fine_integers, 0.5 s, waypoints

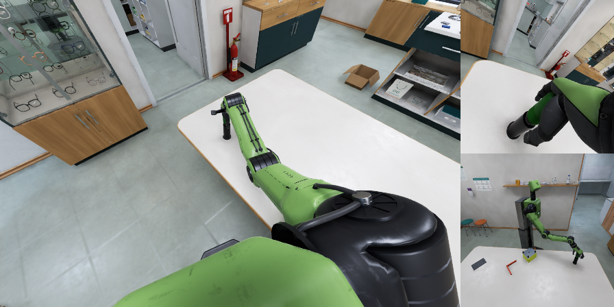R 696 -241 896, 3 -2 -100, 98 -19 3, 69, tips 15 5 125, 23 89 126, 6 89 126, -10 40 66. Base. Head -22 56. Camera 116 -27 1505, 52 -21 -83, -38 -93 0
69575,-24065,89633,24013,19787,177,6945,1512,483,12450,2325,8933,12559,604,8922,12552,-985,4043,6589,0,0,0,-3855,9772

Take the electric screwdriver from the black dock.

69593,-24056,89587,24016,19775,169,5293,1522,1233,12452,2321,8229,12559,600,7940,12554,-984,4053,6562,0,0,0,-3847,9745
